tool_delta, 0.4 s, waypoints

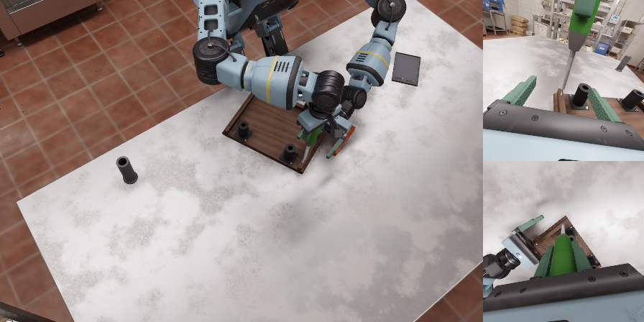R 210 991 638, -3 100 4, -81 0 -58, 33. L 240 1108 670, -62 19 -76, -77 0 63, 100. Base. Camera 1961, 1 88 48, 100 -1 0

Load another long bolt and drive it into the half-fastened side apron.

R500500509501500500467 L500500500 B500500500
